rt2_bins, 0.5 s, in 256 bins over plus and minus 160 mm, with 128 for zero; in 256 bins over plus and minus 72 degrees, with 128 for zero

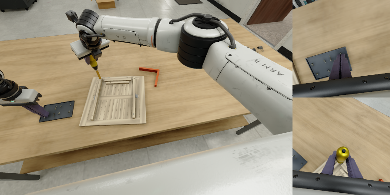R 668 142 167, 52 30 -80, 50 -87 0, 32. L 504 407 18, 2 0 -100, 16 99 0, 3. Base. Head -12 55. Camera 141 -15 537, 56 -12 -82, -21 -98 0

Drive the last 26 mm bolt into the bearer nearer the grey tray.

0 128 130 127 128 128 128 255 127 128 129 128 128 128 255 128 128 128 128 128
